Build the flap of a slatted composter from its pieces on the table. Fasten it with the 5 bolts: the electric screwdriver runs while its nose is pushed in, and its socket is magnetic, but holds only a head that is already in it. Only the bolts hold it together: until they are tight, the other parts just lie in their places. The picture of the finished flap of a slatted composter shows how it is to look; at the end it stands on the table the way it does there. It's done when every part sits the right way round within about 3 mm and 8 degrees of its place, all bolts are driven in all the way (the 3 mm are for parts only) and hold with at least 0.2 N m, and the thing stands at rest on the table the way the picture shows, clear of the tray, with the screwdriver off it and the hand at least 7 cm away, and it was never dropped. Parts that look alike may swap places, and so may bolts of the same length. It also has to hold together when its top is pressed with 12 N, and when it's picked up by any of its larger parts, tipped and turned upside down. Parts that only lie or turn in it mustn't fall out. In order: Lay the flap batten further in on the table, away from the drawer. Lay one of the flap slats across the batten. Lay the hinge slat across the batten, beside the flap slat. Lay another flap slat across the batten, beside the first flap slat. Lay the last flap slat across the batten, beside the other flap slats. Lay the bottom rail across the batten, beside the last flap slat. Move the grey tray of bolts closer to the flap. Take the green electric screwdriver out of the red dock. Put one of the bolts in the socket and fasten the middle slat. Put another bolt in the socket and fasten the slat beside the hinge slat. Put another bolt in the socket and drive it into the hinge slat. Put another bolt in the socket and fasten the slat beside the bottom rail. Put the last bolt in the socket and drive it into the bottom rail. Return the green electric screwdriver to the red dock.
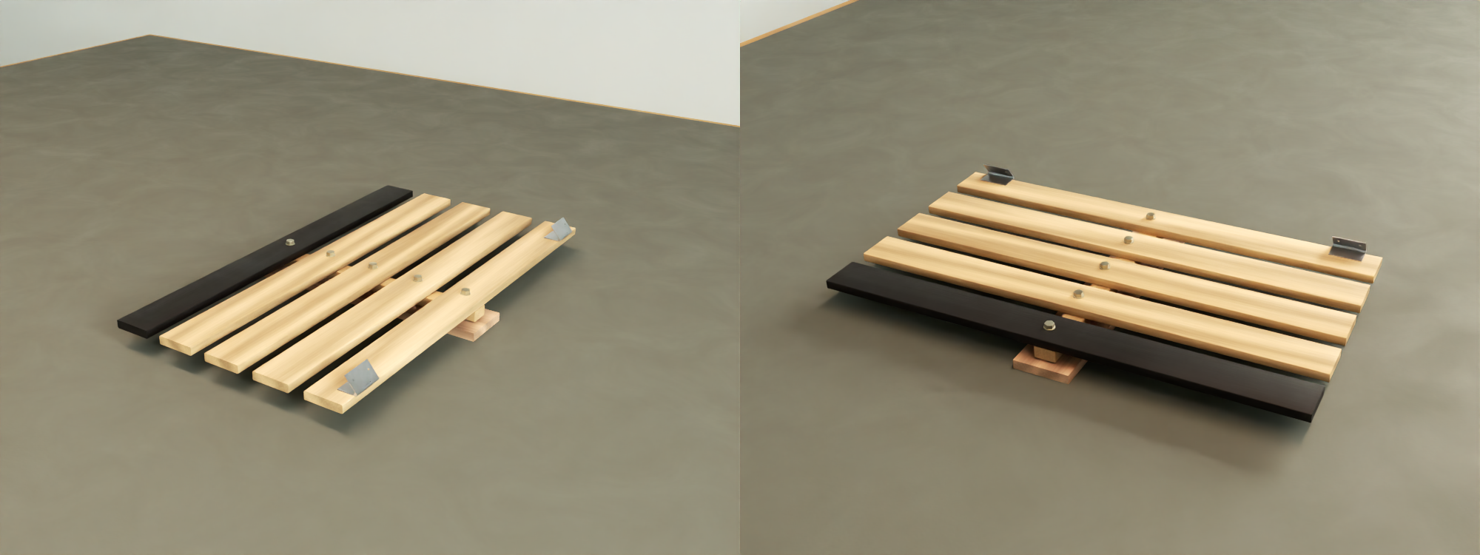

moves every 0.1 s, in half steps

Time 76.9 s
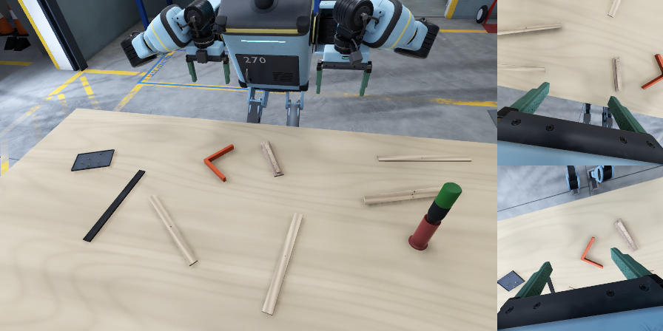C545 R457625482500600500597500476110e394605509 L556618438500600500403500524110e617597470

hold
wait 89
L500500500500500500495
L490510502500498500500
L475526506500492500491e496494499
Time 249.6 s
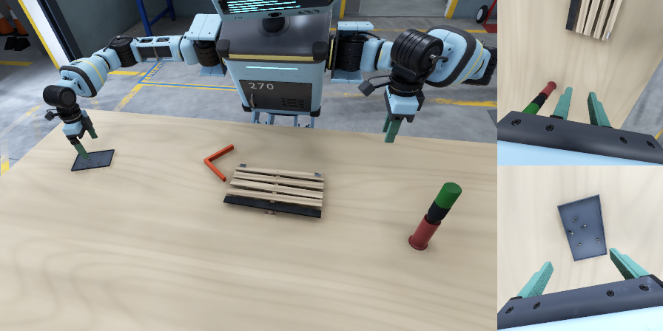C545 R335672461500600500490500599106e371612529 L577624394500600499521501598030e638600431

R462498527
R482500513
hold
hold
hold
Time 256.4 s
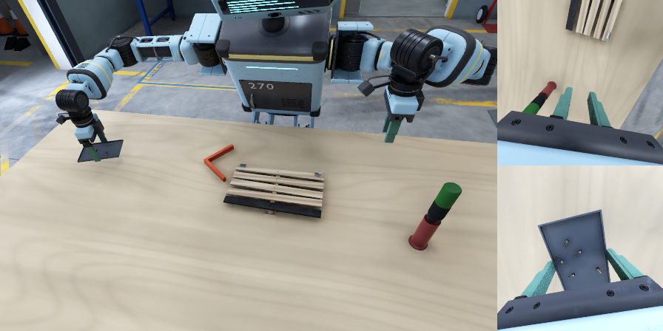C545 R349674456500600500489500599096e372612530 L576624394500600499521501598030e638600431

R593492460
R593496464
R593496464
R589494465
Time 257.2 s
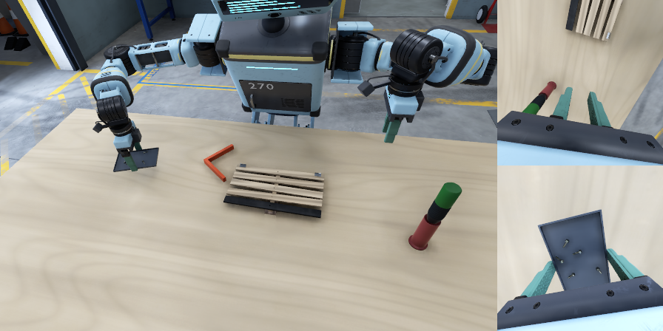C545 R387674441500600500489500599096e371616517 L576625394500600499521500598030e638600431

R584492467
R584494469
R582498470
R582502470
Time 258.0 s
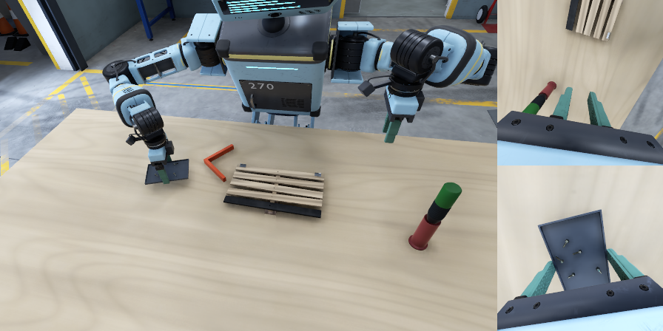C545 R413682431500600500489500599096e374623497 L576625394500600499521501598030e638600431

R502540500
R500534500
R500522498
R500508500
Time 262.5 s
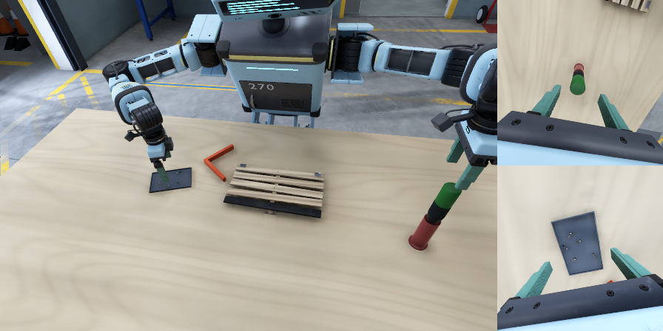C545 R414677431500600500489500599110e374623497 L600623357500600500525500597070e629597423

L508498485
hold
L500500500
hold
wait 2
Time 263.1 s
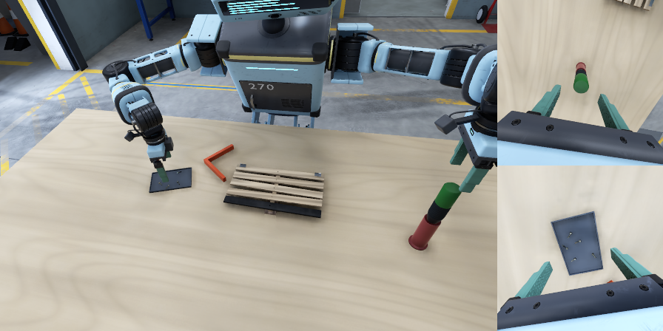C545 R414677431500600500489500599110e374623497 L601623356501600499525500597070e628597423

hold
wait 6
L502514500500500500493
L505540503
L507566503500500500493e520522513
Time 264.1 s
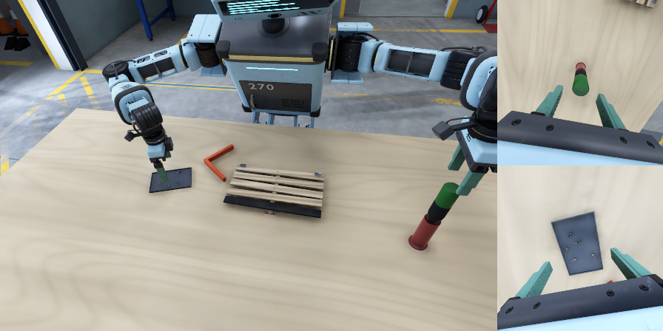C545 R414677431500600500489500599110e374623497 L602629357501600499525500597057e630599423

Re500494500 L504580501
L500584502500500502494
L499584504
R500502502 L501574504
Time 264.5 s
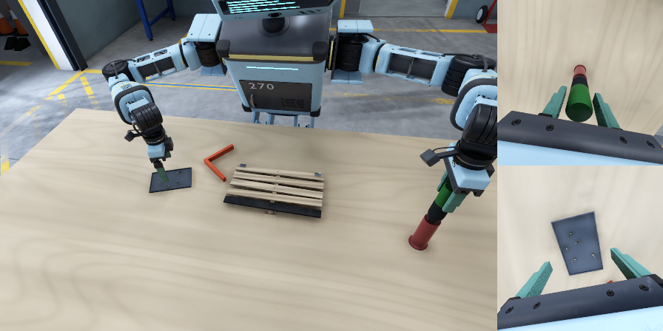C545 R414677431500600500489500599110e374622497 L602647357500600500525500597050e634604426

L500554500
L500534498
hold
L500502500500500500503
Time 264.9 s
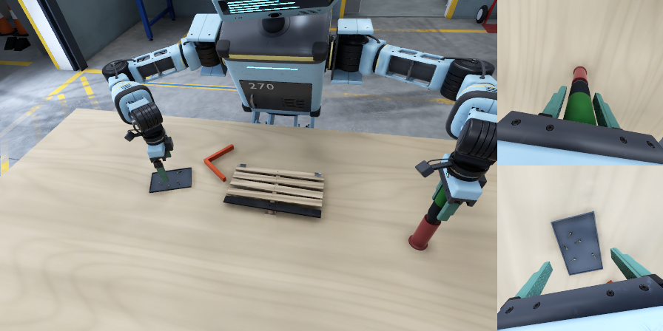C545 R414677431500600500489500599110e374622497 L602653357500600500525500597050e634607426

hold
L500498500500500500495
hold
hold
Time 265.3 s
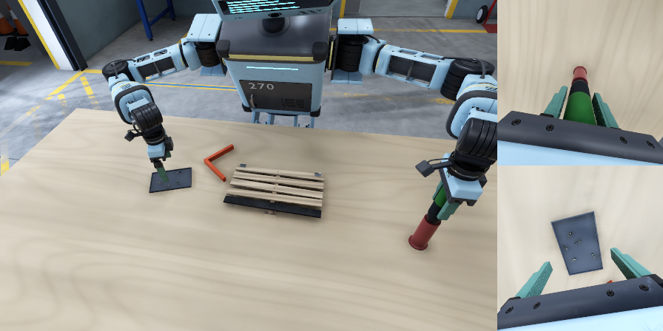C545 R414677431500600500489500599110e374622497 L602653357500600500525500597047e634607427

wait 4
L500502500
L500506500
L500508500
L500508500
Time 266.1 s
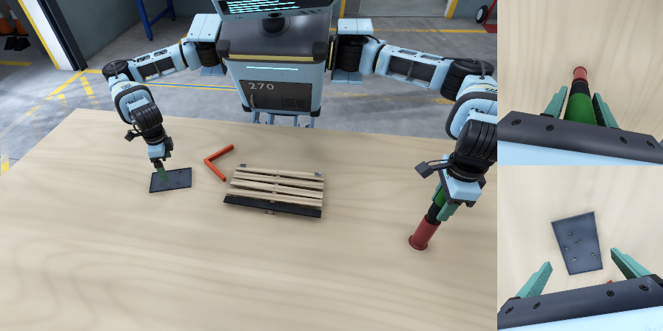C545 R414677431500600500489500599110e374622497 L602654357500600500525500597047e634608426

L500508500
L500510498
L500500500
hold
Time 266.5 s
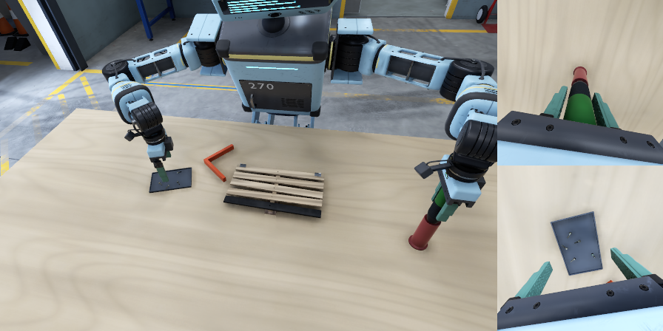C545 R414677431500600500489500599110e374622497 L602654357500600500525500597047e634608426

hold
hold
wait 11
L500500500500500500460
L500500500500500500460
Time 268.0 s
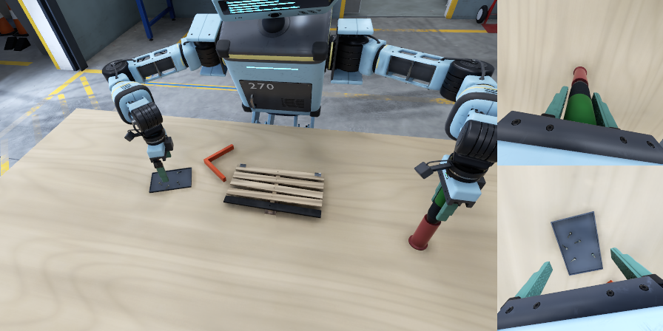C545 R414677431500600500489500599110e374622497 L602654357500600500525500597038e634608426

L500500500500500500462
hold
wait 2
R502500498500506500494 L500488500
R505498491500522500500 L500464500
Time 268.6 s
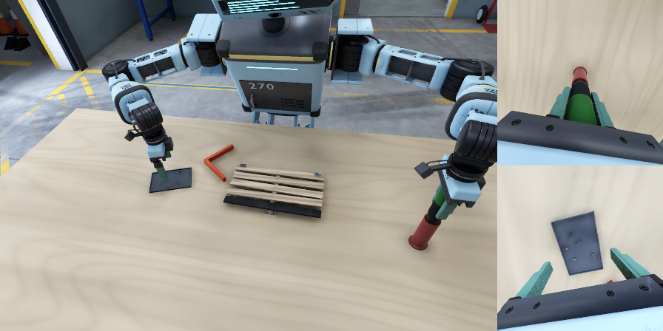C545 R414677431500600500491500600104e374622497 L602653357500600500525500597037e634608426

R509496484500540500489 L498436498
R511494482500554500500 L498414498
R515494479500562500489 L498408500
R514494477500566500500 L498408500
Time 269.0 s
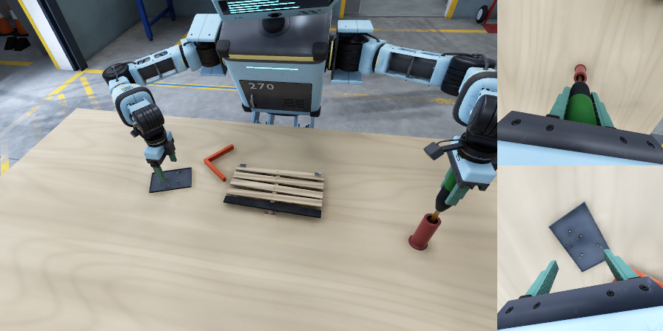C545 R416676427500600500528500596081e375623492 L602638357500600500525500597037e632603425

R516494477500566500489 L498408500e480460491
R514494477500566500500e510500474 L496408501e479450493
R516494477500568500489 L480420512e484446499
R516492477498568500500 L448448527e490456504
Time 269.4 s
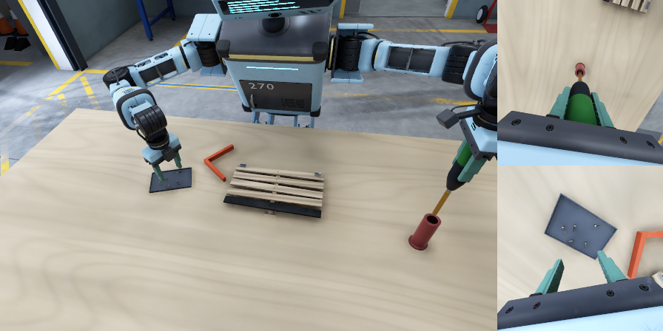C545 R420674422500600500570500571059e378624486 L600619358500600500525500597037e628593423

R515498479500566500489 L424478541
R515494479500566500500 L413490547
R515492479500566500488 L411496550e491492495
R514492477500566500500 L411500552
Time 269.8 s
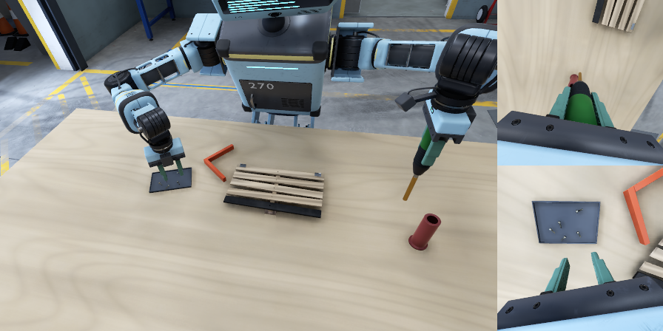C545 R423673417500600500596500529036e380625481 L582616367500600499525501597037e627590423

R514492477500564500492 L409498552
R515494481500560500500 L407498550e473488484
R511496484500550500496 L405498549
R508496486498536500500 L407496548
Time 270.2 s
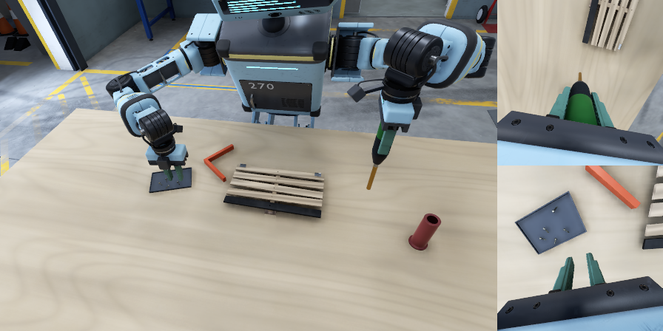C545 R426672413500600501599500485024e383626476 L563616378500600499525501597037e622588420

R505498491498520500500e503494493 L411496550e458482481
R502500498500508500500 L413498549
L413496551
L409498550e444478481
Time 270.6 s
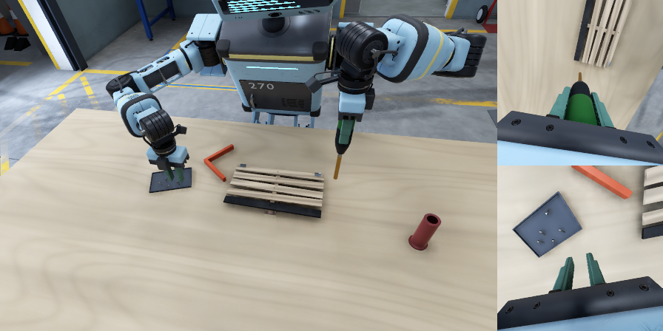C545 R427671412500600500597500476024e383625475 L543616388500600499525501597037e612584416

R500500500500500500500 L411498548
L416498545
R500500500 L431496536
L450496527
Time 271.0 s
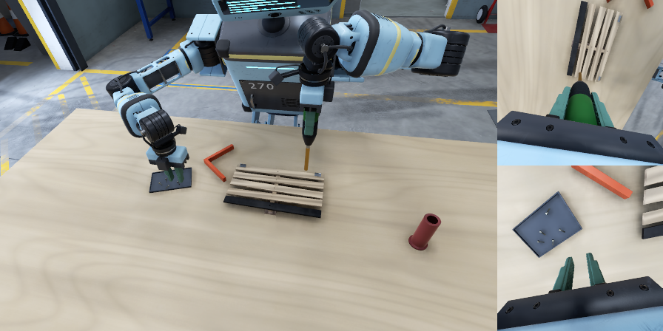C545 R427671412500600500597500476024e383625475 L526616398500600499525501597037e599581412

L468496518e475488498
L487498508
hold
hold
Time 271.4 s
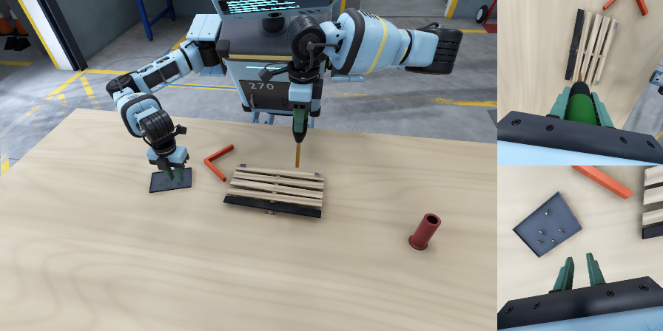C545 R427672412500600500597500476024e383625475 L522616400500600499525501597037e596579412

hold
hold
B500499500
B499494500
B497486500
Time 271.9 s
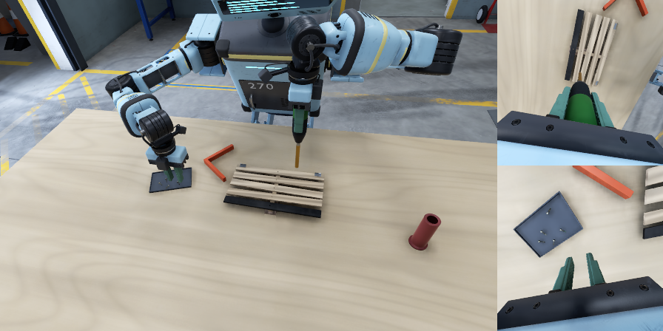C545 R426671412499600500597501476024e383625475 L521616400499600500525501597037e595579412

B496478500
B495472500
B494471500
B495474500
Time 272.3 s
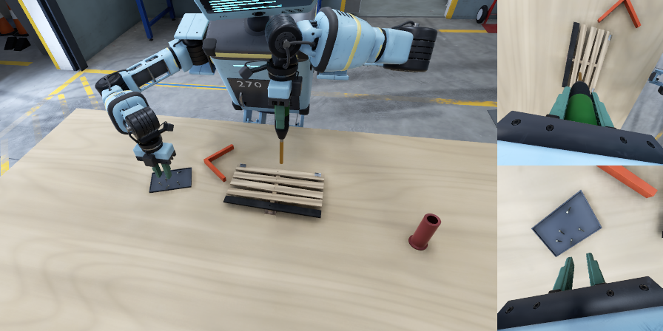C545 R414672418500600500597500476024e373625480 L509616406500600499525501597037e585579417

B496480500
B498488500
hold
hold
